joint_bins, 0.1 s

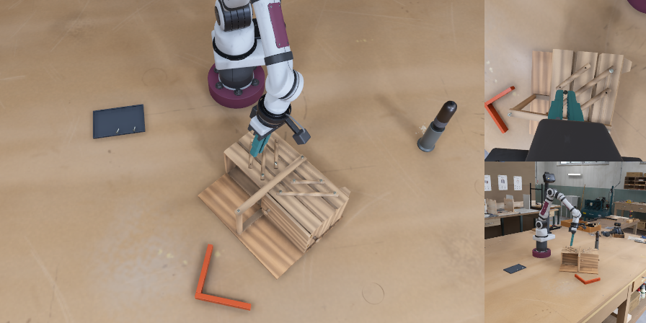R joints -10 16 113 -31 64 146, 339 11 180, -2 -19 -98, -57 81 -15, 6. Camera 879 -82 1090, -49 5 -87, 13 99 -1

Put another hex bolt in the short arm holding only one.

116 132 125 126 139 130 16
